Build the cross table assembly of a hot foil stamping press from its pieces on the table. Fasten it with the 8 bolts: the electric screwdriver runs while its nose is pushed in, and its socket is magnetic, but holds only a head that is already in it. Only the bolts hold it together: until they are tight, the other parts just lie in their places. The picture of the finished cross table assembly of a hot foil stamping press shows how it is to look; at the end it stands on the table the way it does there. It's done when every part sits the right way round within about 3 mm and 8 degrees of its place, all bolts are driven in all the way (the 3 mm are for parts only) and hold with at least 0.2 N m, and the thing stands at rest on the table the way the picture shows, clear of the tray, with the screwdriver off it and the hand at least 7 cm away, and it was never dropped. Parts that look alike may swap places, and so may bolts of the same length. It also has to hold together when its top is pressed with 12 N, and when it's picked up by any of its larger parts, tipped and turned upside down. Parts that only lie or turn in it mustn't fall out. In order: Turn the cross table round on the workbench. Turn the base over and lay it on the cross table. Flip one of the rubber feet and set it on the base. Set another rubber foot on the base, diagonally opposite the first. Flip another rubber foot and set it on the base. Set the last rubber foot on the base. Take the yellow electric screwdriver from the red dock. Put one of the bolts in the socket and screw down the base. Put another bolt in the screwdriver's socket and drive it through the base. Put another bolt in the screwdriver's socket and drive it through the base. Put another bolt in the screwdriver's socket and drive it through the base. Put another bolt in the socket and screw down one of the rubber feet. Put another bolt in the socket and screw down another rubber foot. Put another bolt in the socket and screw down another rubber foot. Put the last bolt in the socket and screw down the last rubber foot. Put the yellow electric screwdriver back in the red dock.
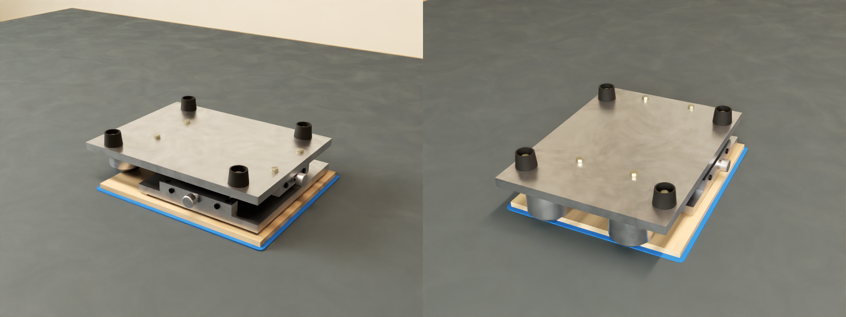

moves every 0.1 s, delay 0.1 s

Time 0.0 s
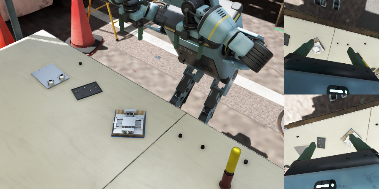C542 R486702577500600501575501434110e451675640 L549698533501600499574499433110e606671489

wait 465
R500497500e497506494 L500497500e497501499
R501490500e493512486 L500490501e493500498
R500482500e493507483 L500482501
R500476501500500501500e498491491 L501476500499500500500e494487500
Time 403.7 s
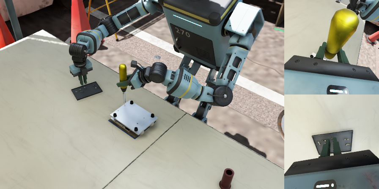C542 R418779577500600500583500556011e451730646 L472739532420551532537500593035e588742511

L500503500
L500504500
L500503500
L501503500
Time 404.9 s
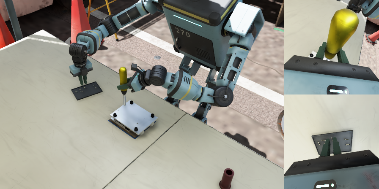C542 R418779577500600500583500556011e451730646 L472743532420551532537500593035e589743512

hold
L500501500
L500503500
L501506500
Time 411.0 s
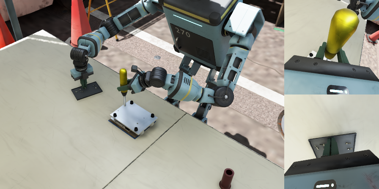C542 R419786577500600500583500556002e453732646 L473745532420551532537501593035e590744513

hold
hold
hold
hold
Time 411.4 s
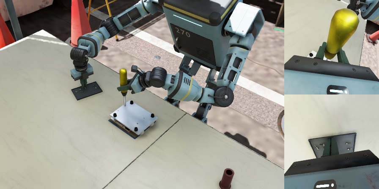C542 R419786577500600500583500556002e453732646 L473745532420551532537501593035e590744513

hold
hold
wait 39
R499500500
R499497500
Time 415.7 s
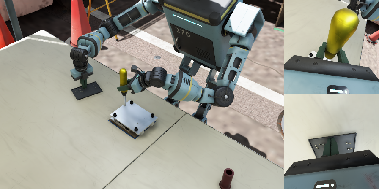C542 R419786577500600500583500556002e453732646 L473745532420551532537501593035e589744513

R500491498499500499500 L500505500
R503484496498499497500 L500503500
R510480491494497492500 L500499500
R520479484489495486500 L500494500500500500500
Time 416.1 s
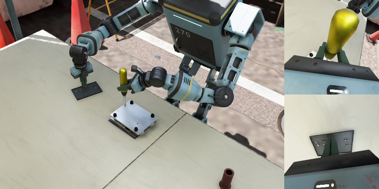C542 R421780575505600496582498557002e452731646 L472745532420551532537501593035e589744513

R531480475483493479500 L499486501
R541483469478491472500 L496475503
R545484465474490469500 L492466507501500501500
R543485465471491469500 L487466512
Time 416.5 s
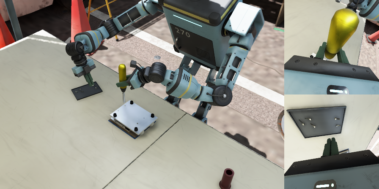C542 R434773564538589474573489567002e453732644 L471738533420551532537501593035e587741512

R541483465470492469500 L482464516
R542480466469493469500e523525479 L479463519
R540480470470495472500 L480469519
R536481475473496475500 L482477518
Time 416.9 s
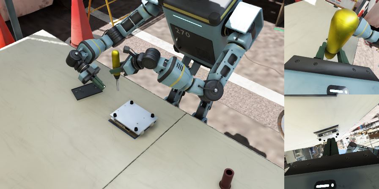C542 R452765550574545450559491580002e460741637 L463723540420551532537500593035e576734512

R528484481478498481500 L486487514
R518490487485499487500 L492498507
R510495493492500493500 L497504502
R504498497497500497500 L500506500
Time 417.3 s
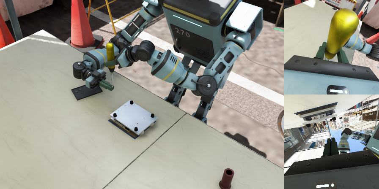C542 R463759542583509445556500583002e469748630 L458719544420551532537500593035e568730515

hold
hold
L500500500
hold
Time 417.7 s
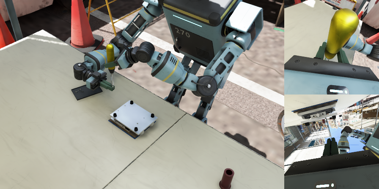C542 R463759542583507444556500583002e470749629 L458720544420550532537500593035e569731515

hold
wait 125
L501500501
L501501501
L501503500
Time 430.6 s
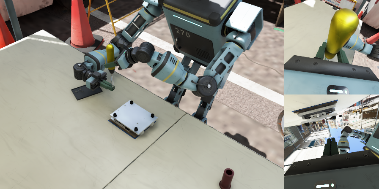C542 R463759542583507444556500583002e470749629 L458721545420550532537500593035e569731515

L500504500
L500505500
L500504500
L501504499
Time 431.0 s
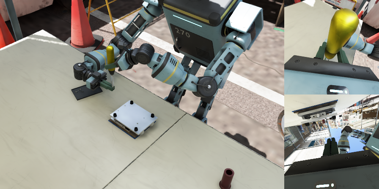C542 R463759542583508444556500583002e470749629 L458723545420550532537500593035e569732516

L501505499
L500506499
R500497500 L500506499
L500507500
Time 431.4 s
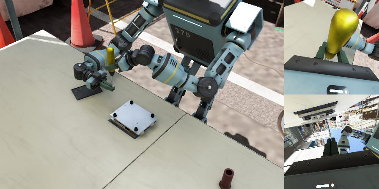C542 R464759542583508444556500583001e470749630 L458724544420550532537500593035e570733516

L500507500
hold
L500504500
L500501500
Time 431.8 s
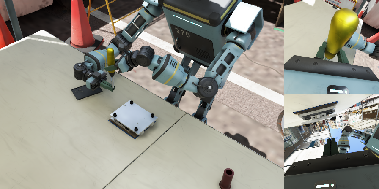C542 R463759542583508444556500583002e470749630 L458725544420550532537500593035e570733516

L500499500
L500498501
L500499501
hold
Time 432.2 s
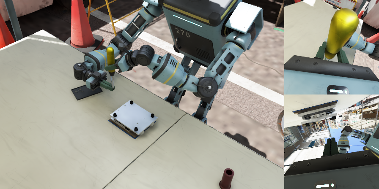C542 R464759542583508444556500583002e470749630 L458724544420550532537500593035e570733516

hold
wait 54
R500499500500500500522
hold
hold
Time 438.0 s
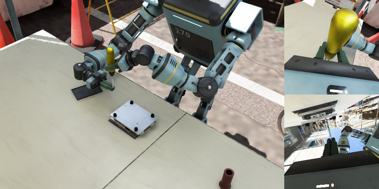C542 R464759542583508444556500583002e470749630 L458725544420550532537500593035e570733516

hold
hold
hold
R499501502 L501496500
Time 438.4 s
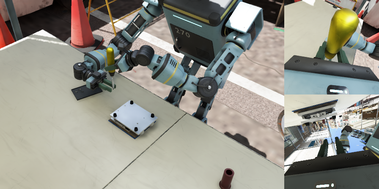C542 R463759542583508444556500583024e470749630 L458725545420551532537500593035e570733516

R497500504 L501493500
R492500507 L503490499
R486500511500500501500 L506487496
R481502515501499507487 L513490489
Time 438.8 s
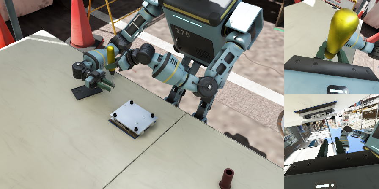C542 R461759544583508444556500583024e469748630 L459722544420550532537500593035e570732515

R479505519502498516500 L522496481
R481508524503496527500 L529504474
R483513529505493537500e485490528 L534509469
R483517531507489544500 L537514467
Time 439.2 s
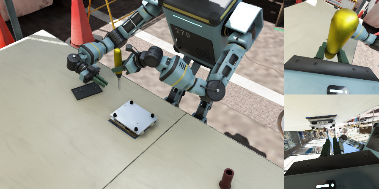C542 R452762553579534449550513585011e463744636 L469722535420550532537500593035e577733510

R481519532508486546500 L539517466
R479517533510483546500 L539518467
R479515534513480545500 L536517468
R479513533515480541500 L532516471
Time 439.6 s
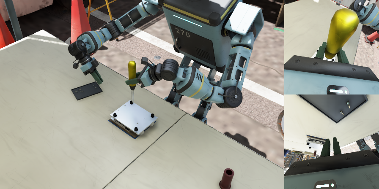C542 R442770569541588475509524597011e455736650 L487730520420550532537500593035e600738503

R480513529515481535500e493489511 L527517475
R483513523513484527500 L520517480
R488514515510489518500 L512516488
R492514509506494510500 L505512494
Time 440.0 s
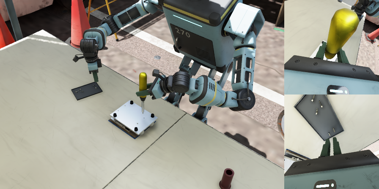C542 R435775578504600497480503598011e452732654 L496737511420550532537500593035e611740503

R497513504 L502508497
R500508501 L501504499
R501503499500500500500
hold
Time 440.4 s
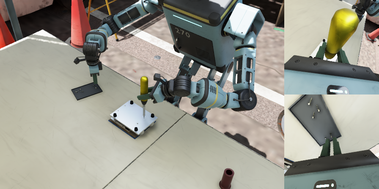C542 R434779579500600500477500597011e453733654 L497740510420550532537500593035e612741503

hold
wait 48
L500500500
L500501501
L500502501
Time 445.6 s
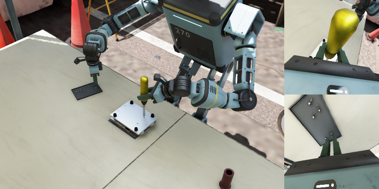C542 R434779579500600500478500597011e453733654 L497740510420550532537500593035e612741503

L501502500
L501502499
L501503499499500500500
L500504500
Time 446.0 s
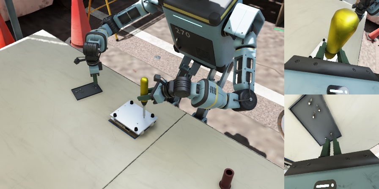C542 R434779579500600500478500597011e453733654 L497741511420550532537500593035e613742504

L500504500
L501502500500500499500
hold
hold
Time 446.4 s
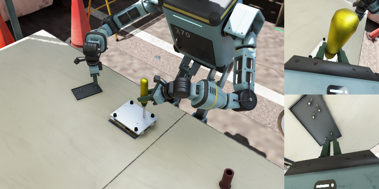C542 R434779579500600500478500597011e453733654 L497743511420551532537501593035e613742504

hold
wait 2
L500500499
L500502499
L501504500
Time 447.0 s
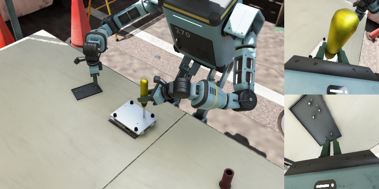C542 R434779579500600500478500597011e453733654 L497743510420551532537501593035e613742504

L501507500
L501508500
hold
hold
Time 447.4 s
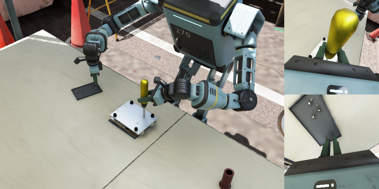C542 R435779579500600500478500597011e453733654 L497744510420550532537501593035e613743505

hold
hold
hold
hold
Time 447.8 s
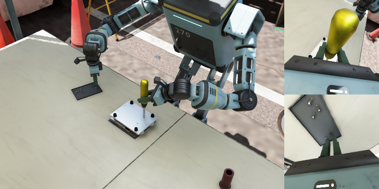C542 R435779579500600500478500597011e453733654 L497744510420550532537501593035e613743505

hold
hold
L500506500
hold
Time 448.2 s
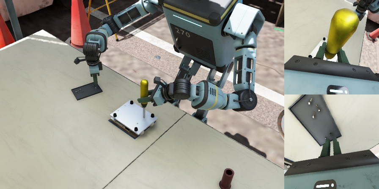C542 R435779579500600500478500597011e453733654 L497744510420550532537501593035e613743505

hold
hold
hold
L501505500
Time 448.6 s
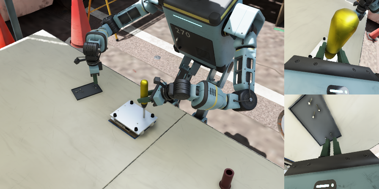C542 R435779579500600500478500597011e453733654 L497744510420551532537501593035e613743505

hold
hold
L500506500
hold
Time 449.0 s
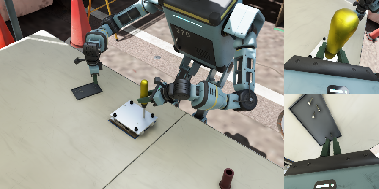C542 R435779579500600500478500597011e453733654 L497744510420550532537501593035e613743505

hold
hold
hold
hold
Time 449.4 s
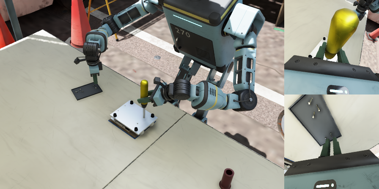C542 R435779579500600500478500597011e453733654 L497745510420550532537501593035e613743505

L501506500
hold
hold
hold
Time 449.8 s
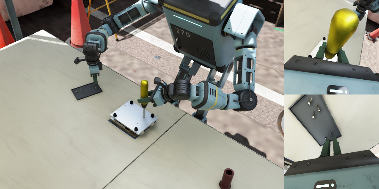C542 R434779579500600500478500597011e453733654 L497745510420550532537501593035e613743505

hold
L500506500
hold
hold
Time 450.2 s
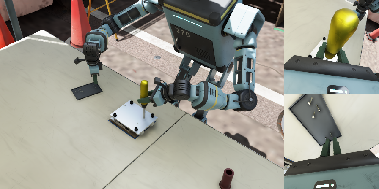C542 R435779579500600500478500597011e453733654 L497745510420550532537501593035e613743505

hold
hold
hold
hold
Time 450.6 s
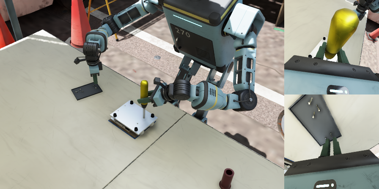C542 R435779579500600500478500597011e453733654 L497745510420550532537501593035e613743505

L501506500
hold
hold
hold
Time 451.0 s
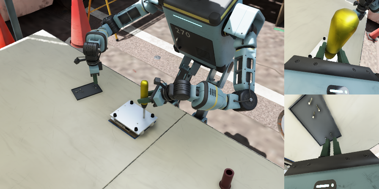C542 R434779579500600500478500597011e453733654 L497745510420550532537501593035e614743505

hold
L500506500
hold
hold
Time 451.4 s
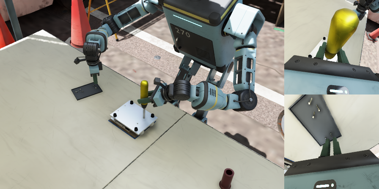C542 R435779579500600500478500597011e453733654 L497745510420550532537501593035e613743505

hold
hold
hold
hold
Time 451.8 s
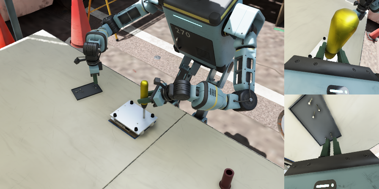C542 R435779579500600500478500597011e453733654 L497745510420550532537501593035e614743505

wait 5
R498501500500500500505
R495502499
R492505499
R491509499500500500497
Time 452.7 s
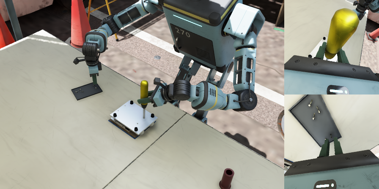C542 R433780579500600500478501597016e453733654 L497745510420550532537501593035e613743505

R492512501
R496512501
R499510500
R500506499
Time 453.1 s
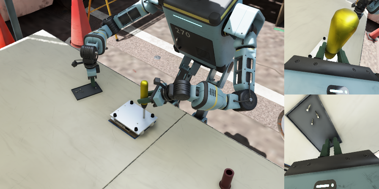C542 R431784579500600500478500597013e453733653 L497745510420550532537501593035e613743505

R500503499
hold
R500501500500500499493
hold
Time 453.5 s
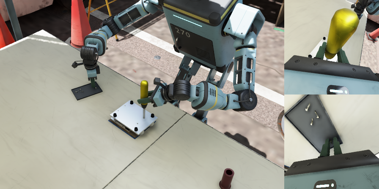C542 R431785579500600500478500597013e453734653 L497745510420550532537501593035e613743505

hold
hold
hold
R499500499
R499499499
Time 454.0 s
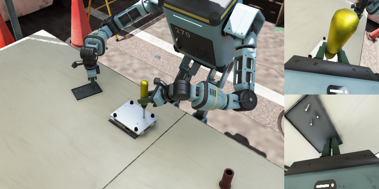C542 R431785579501600500478501597006e453734653 L497745510420550532537501593035e613743505

R499498499
R499497499
R498499499
R497501499
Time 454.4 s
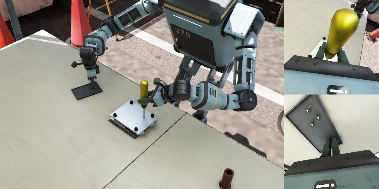C542 R430785579501600500478501597006e453734653 L497745510420550532537501593035e613743505

hold
R499501499500499500505
hold
hold
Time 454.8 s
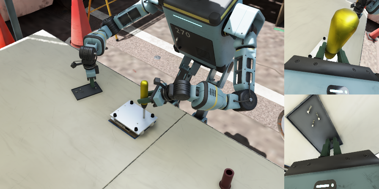C542 R430785579501600500477501597011e453734652 L497745510420550532537501593035e613743505

hold
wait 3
R500498500
R500494500
R503489500
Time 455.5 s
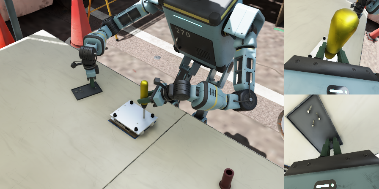C542 R430785579501600500477501597011e453734652 L497745510420550532537501593035e613743505

R506486500
R507488501
R507492501
L500506500
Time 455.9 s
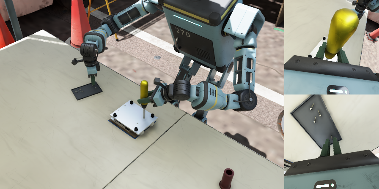C542 R432780579501600499477501597011e452732653 L497745510420550532537501593035e613743505

hold
R500501500
hold
R500500500
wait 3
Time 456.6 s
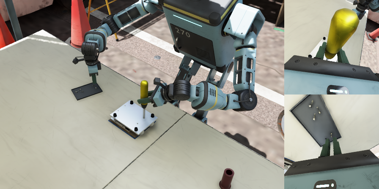C542 R433779579501600500477501597011e452732654 L497745510420550532537501593035e613743505

hold
hold
hold
hold
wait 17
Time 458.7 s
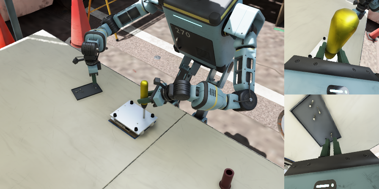C542 R433779579501600500477501597011e452732654 L497745510420550532537501593035e613743505

hold
hold
hold
hold
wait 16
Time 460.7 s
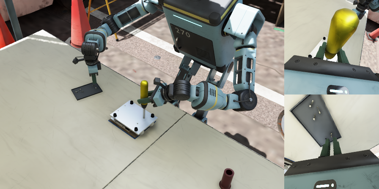C542 R433779579501600500477501597011e452732654 L497745510420550532537501593035e613743505

R500501500500501500503
R500505499500504500500
R500509499500507500500
R500512500500507500494
R500513501500506500500
